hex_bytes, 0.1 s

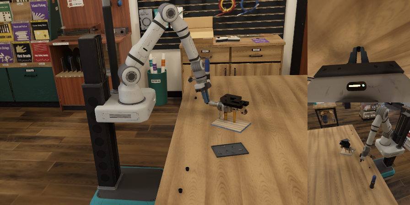R 278 724 1759, 21 96 -19, 65 0 76, 11. Base. Camera 758, -3 38 93, 100 7 0

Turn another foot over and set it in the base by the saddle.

7EA8028047EE8CD805FFF800800800
